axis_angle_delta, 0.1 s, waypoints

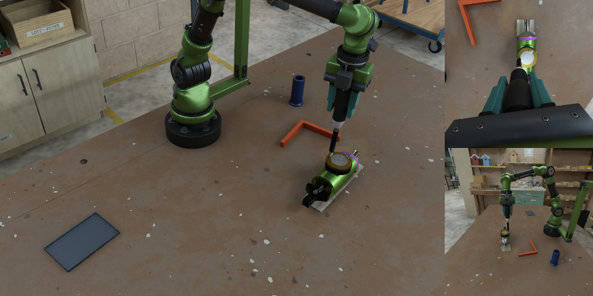R 398 146 240, 0 0 -100, 95 32 -1, 37. Camera 884 -635 871, -58 49 -65, 65 76 0

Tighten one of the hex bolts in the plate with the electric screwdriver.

position: 0.0 0.0 -0.1; gripper: 2.7
